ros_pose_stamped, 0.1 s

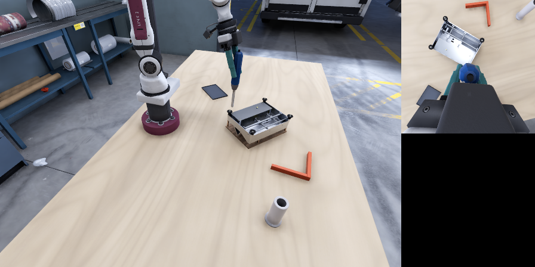R 312 68 267, 33 -11 -94, -33 -94 0, 29. Camera 400 -648 591, -23 71 -66, 95 30 0
pose: {position: {x: 0.3119, y: 0.0681, z: 0.2674}, orientation: {x: 0.970, y: -0.164, z: 0.176, w: 0.029}}
gripper: {position: 0.0292}

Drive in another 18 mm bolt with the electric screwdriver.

pose: {position: {x: 0.3111, y: 0.0692, z: 0.2663}, orientation: {x: 0.970, y: -0.167, z: 0.176, w: 0.030}}
gripper: {position: 0.0004}
